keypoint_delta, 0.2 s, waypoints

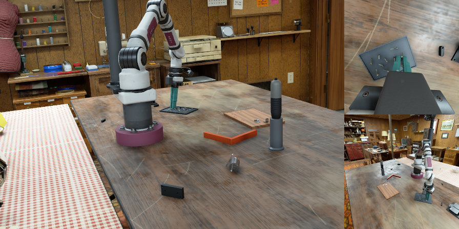R -25 433 1843, -14 99 -7, -46 0 89, 6. Camera 450, -2 25 97, 100 7 0

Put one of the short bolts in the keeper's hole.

R502491497500500505504500497
